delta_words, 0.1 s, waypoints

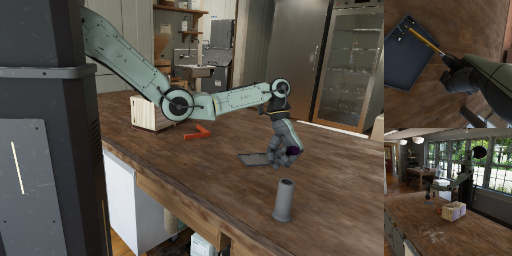R 276 395 756, -50 77 -39, 86 49 -12, 0, tips 44 76 123, 27 49 77, 7 48 77, -14 45 71. Base. Camera 425, 1 32 95, 100 -2 0

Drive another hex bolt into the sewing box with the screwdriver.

R up 5 near 6 tipaway 0t499503498i501507492m500504496r500502498 B500500500
